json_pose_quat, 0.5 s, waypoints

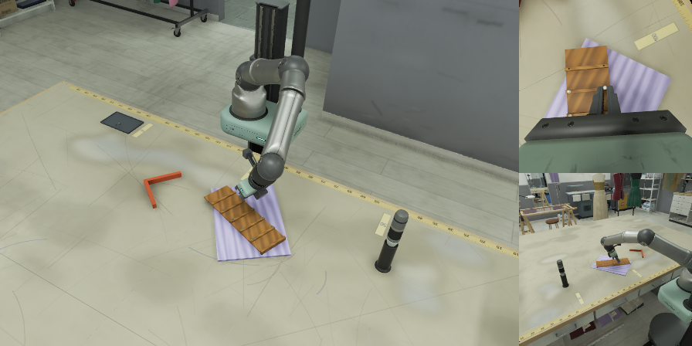R 528 253 55, -19 -46 -87, -92 38 0, 6. Base. Camera 1447 736 1030, -69 -33 -65, -47 88 5
{"arm": {"position": [0.528, 0.253, 0.055], "rotation": [0.214, 0.538, -0.803, 0.141], "gripper": 0.006}, "base": [0.000, 0.000, 0.000]}

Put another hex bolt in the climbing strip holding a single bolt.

{"arm": {"position": [0.528, 0.254, 0.046], "rotation": [0.211, 0.538, -0.804, 0.140], "gripper": 0.000}}
